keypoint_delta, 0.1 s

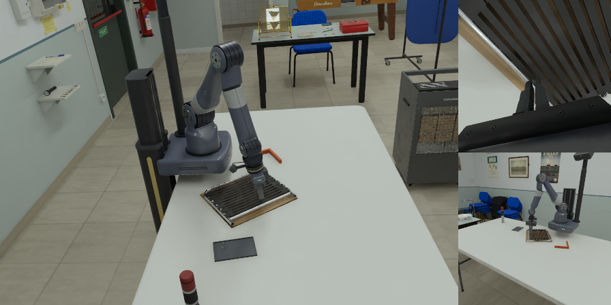R 33 934 1334, 11 99 1, -16 1 99, 6. Base. Camera 986, -5 48 88, 100 10 0

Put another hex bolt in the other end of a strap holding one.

R523501535474501503474500491 B500500500
